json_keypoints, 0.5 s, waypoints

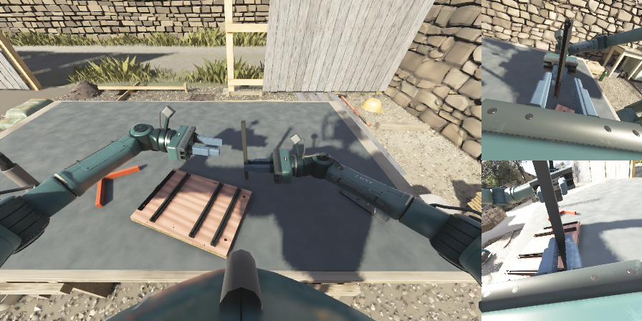R 503 -25 118, 9 99 -8, 99 -9 -9, 13. L 515 69 181, -8 -99 -10, -100 8 2, 34. Base. Head 0 43. Camera 113 0 502, 73 0 -68, 0 -100 0
{"right": {"points": [492.6, -143.7, 128.1, 486.7, -23.0, 119.8, 519.7, -26.2, 116.9]}, "left": {"points": [524.9, 187.8, 192.6, 488.0, 71.0, 181.1, 542.0, 66.6, 180.1]}, "base": [0.0, 0.0, 0.000], "head": [0.002, 0.749]}

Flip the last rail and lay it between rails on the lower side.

{"right": {"points": [499.6, -126.6, 114.1, 500.0, -6.7, 124.6, 520.3, -8.5, 124.6]}, "left": {"points": [526.0, 168.9, 189.3, 488.3, 52.2, 179.2, 542.3, 47.4, 178.9]}, "base": [0.0, 0.1, 0.000], "head": [0.000, 0.749]}
